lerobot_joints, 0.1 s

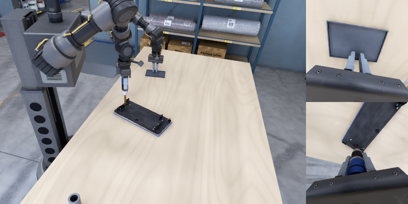R joints 131 6 -127 131 -41 13 17, 377 -98 938, 0 0 -100, 17 -99 0, 35. L joints 98 34 -132 74 -55 16 -152, 598 381 777, 0 -1 -100, -96 26 0, 14. Torso joints 668. Base. Camera 402 -1124 1575, 11 80 -59, 99 -9 6
{"right_j1.pos": 130.6, "right_j2.pos": 5.8, "right_j3.pos": -127.1, "right_j4.pos": 131.1, "right_j5.pos": -41.5, "right_j6.pos": 12.7, "right_j7.pos": 17.3, "right_grip.pos": 32, "left_j1.pos": 97.9, "left_j2.pos": 33.5, "left_j3.pos": -131.5, "left_j4.pos": 74.0, "left_j5.pos": -55.4, "left_j6.pos": 16.3, "left_j7.pos": -152.1, "left_grip.pos": 13, "t1.pos": 667.8, "forward.pos": 0.0, "left.pos": 0.0, "turn_left.pos": 0.0}

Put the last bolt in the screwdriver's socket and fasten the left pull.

{"right_j1.pos": 129.3, "right_j2.pos": 6.3, "right_j3.pos": -126.0, "right_j4.pos": 131.0, "right_j5.pos": -43.1, "right_j6.pos": 12.2, "right_j7.pos": 17.3, "right_grip.pos": 23, "left_j1.pos": 97.8, "left_j2.pos": 33.5, "left_j3.pos": -131.5, "left_j4.pos": 74.0, "left_j5.pos": -55.2, "left_j6.pos": 16.3, "left_j7.pos": -152.3, "left_grip.pos": 6, "t1.pos": 667.5, "forward.pos": 0.0, "left.pos": 0.0, "turn_left.pos": 0.0}
